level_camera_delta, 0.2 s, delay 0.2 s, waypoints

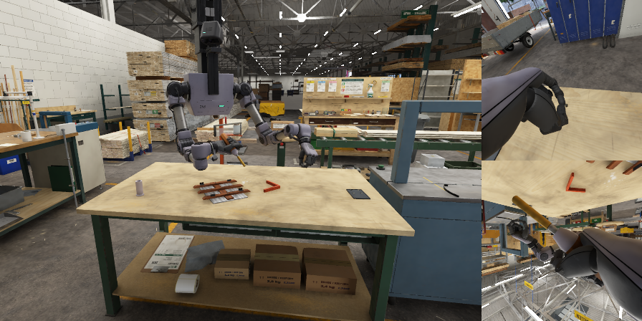R 4 250 1333, 84 -53 5, 33 59 74, 0, tips 35 62 104, 21 37 69, 5 36 69, -11 31 64, -25 29 62. L 334 406 1361, -25 96 -12, -46 -1 89, 0, tips 16 -41 108, 21 -53 109, 5 -44 64, -12 -42 57, -28 -40 52. Base. Camera 1384, 0 26 97, 100 0 0

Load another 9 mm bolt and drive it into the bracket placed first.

R495576529509500504500t499503498i500510488m501510490r500511488l498511483 L409532478485512527500t501499500i500504498m500500501r500500500l500500500 B500500500
